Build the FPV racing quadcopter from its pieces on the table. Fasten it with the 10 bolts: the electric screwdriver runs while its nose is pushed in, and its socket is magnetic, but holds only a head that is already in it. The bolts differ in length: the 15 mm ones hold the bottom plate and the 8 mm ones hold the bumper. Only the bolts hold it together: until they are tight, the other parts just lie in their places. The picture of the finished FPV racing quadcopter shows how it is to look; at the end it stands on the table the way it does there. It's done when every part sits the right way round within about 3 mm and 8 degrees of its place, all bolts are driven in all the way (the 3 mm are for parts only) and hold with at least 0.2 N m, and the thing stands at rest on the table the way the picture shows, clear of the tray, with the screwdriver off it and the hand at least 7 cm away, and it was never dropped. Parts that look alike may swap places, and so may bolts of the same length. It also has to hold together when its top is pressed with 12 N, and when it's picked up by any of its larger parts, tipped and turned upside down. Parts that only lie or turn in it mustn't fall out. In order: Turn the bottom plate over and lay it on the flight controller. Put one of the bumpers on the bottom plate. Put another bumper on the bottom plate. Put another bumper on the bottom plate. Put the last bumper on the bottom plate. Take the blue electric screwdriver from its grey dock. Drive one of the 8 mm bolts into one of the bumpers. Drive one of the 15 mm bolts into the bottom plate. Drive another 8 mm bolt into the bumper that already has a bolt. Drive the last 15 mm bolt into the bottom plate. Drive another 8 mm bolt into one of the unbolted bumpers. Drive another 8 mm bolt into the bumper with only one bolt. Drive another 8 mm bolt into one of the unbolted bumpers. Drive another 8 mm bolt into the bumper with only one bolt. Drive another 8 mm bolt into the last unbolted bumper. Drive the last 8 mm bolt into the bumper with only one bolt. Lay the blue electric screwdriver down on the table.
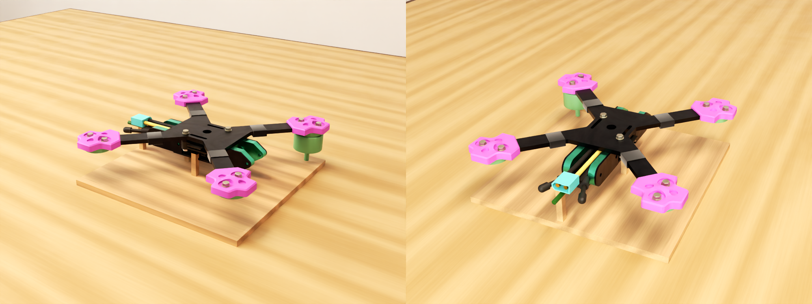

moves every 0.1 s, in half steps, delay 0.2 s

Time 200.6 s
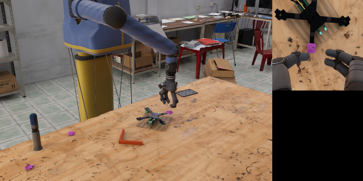C522 R553699684499600500454499589042t500467658i515531660m485531660e475553642

R504498600500470500500
R503496598500470500500
R500498598501470502500e551500537
R499498600501470502500
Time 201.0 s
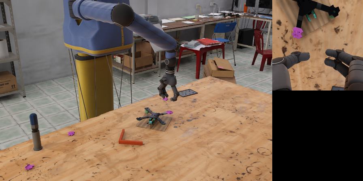C522 R554698704499600499436500577042t500467658i515531660m485531660e485553649

R501498604502468499500
R500500606502468499500
R498504606500470500500e557508550
R499504605500470500500
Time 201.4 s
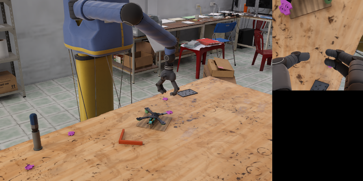C522 R554698725499600500420500560042t500467658i515531660m485531660e497553658

R501512595500470500500
R502532577502472499500
R503540552502476499500e530530534
R504548527500484500500
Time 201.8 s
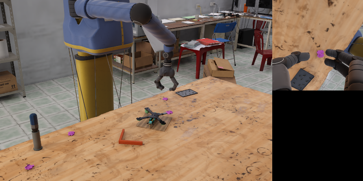C522 R554700745499600500409500541042t500467658i515531660m485531660e509556670

R503546512500490500500
R502534504
R497526504
R501510502
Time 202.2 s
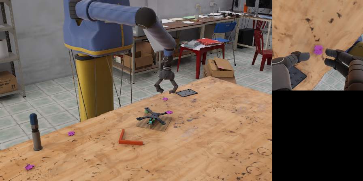C522 R555711750499600500405499531042t500467658i515531660m485531660e512563674

hold
hold
R499498503
hold
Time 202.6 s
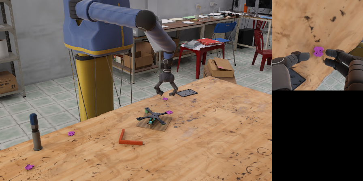C522 R555713751499600500405499531042t500467658i515531660m485531660e512564674

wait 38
R499508503
R495522504
R494532505501502502500
R494530505
R495522504500500500500
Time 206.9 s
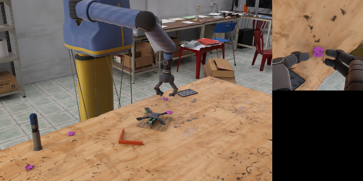C522 R554717751499600501405499532042t500467658i515531660m485531660e512568674

R499516503
R501512502
R501508502e494518496
hold
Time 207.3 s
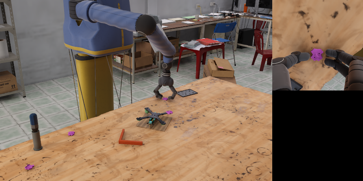C522 R554721751499600501405499532042t500467658i515531660m485531660e512571675

Re493514495
hold
R499500503
Rt500501501
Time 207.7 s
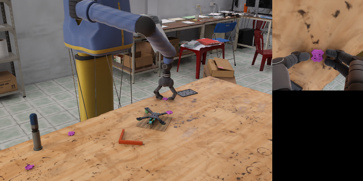C522 R554722751499600501405499532042t500467658i515531660m485531660e511574674

Rt500506501i500495501m500495501
R499502503i500495500
Rt500505500i500495500m500495500
Rt500503500i500495500m500495500
Ri500495500m500495500
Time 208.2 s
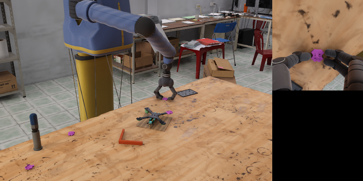C522 R554722751499600501405499532033t500471659i515527660m485527660e511574674

Rt500503500
Rt500499500i500499500m500500501
Rt500501499i500499499m500499499
R498500501t500502499i500498499m500498499
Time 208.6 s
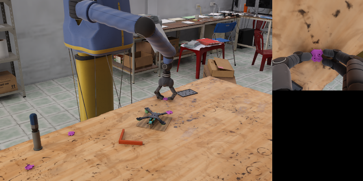C522 R554722751499600501405499532029t500472658i515524660m485523660e511574674

R496492497
R494482496t500503499i500497499m500497499
R493470495t500504499
R491458491500498500500
R489446486500492500500i500497500
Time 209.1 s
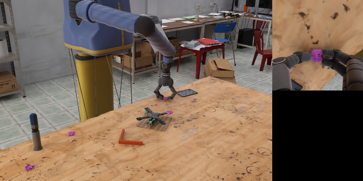C522 R553718750499600501405499532029t500472658i515523660m485523660e510571672

R482438477500484500500
R472434460500476500500e469432464
R460438444498472501500i500497499
R449452436499470503500
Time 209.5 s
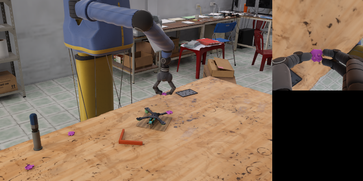C522 R549706745500600501402500521029t500472659i515523660m485523660e506560666

R442468430501470502500
R439482425501470502500e429464441
R438492421501470502500
R439496423501470502500
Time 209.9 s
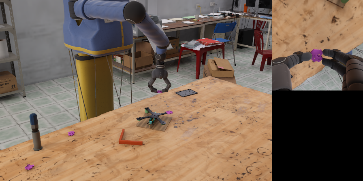C522 R537699730500600501400500499029t500472659i515523660m485523660e493549655

R439496425500472500500e425474450
R441494424498472501500
R446496424498472501500e416492450
R451506426501472502500e398532440
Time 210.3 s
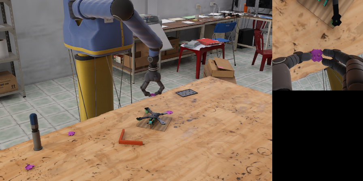C522 R524698713499600501403500478029t500472659i515523660m485523660e477543645

R457514434501476502500e394556442
R466516448498484501500e417552456
R480516463498492501500
R495518480e471532485
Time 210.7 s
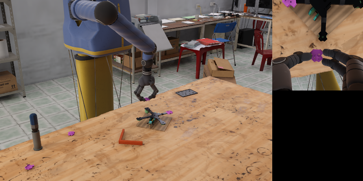C522 R514701698499600502408500461029t500472659i515523660m485523660e457551633

R501522493
hold
hold
Rm500497500
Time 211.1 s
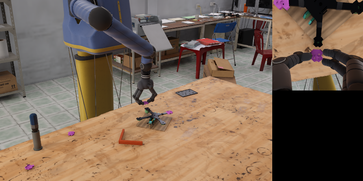C522 R514705695498600501408499460029t500472659i515523660m485523660e454556632

R499496503499500498500
hold
hold
hold
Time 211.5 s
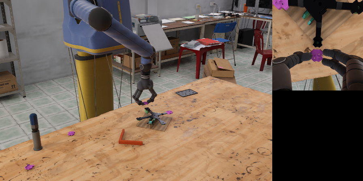C522 R514704695499600501408500460029t500472659i515523660m485523661e453556632

hold
hold
hold
hold
hold
Rm500497499
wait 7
R501498497501500497500
R503502488504500489500
R504506476508500480500
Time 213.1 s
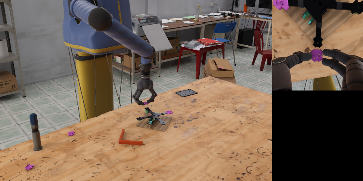C522 R514704695500600501408500460029t500472659i515523660m485523661e453556631

R505506469511502472500m500497498
R507506468510502471500
R508506476507502479500
R508506485506502484500
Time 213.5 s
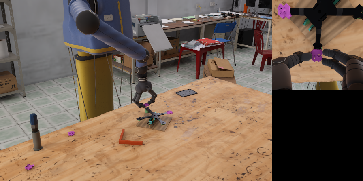C522 R516706688518598508410520462029t500472659i515523660m485523660e433560626

R506508495
R500508500
hold
hold
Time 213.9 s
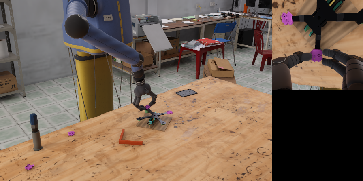C522 R517708687523597510411525463029t500472659i515523660m485523660e425564624

hold
hold
hold
hold
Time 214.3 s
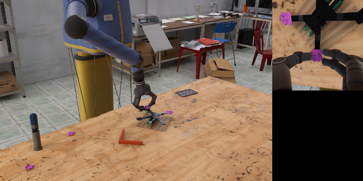C522 R517708687523597510411525463029t500472659i515523660m485523660e425564624

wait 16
R499498503497500499500
Re488514499
R500500500497502499500e482524500
R500502500e479528499
hold
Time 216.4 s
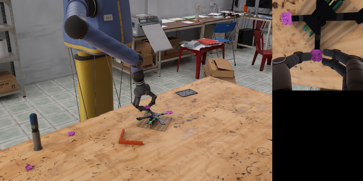C522 R517708687524597509411525463029t500472659i515523660m485523660e423566624

R503500505
R504494505498500501500
R505498506497500504500
R504500505495500507500
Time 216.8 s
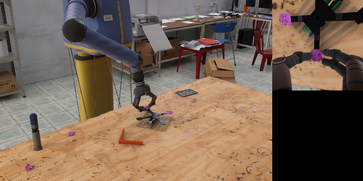C522 R517709687524597508411525463029t500472659i515523660m485523660e423568624

R504500505494500514500i500496499m500496499
R504500505491500518500
R504498505490500520500
R504500503492500520500
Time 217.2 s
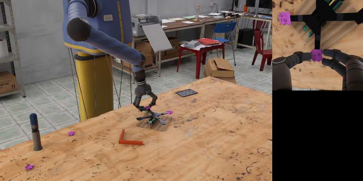C522 R518709687517598505409517462027t500473659i515523660m485522660e433566626

R504500503491500518500t500504499
R502500504494500514500
R501498502494500512500
hold
